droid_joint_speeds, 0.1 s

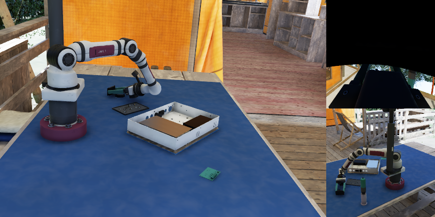R joints -44 82 63 36 105 1, 148 456 29, -84 48 -26, -50 -87 1, 48. Camera 283 -1167 557, 7 93 -35, 100 -5 8

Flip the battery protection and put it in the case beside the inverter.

[0.07, -0.35, 0.35, 0.01, -0.11, -0.03, 0.47]
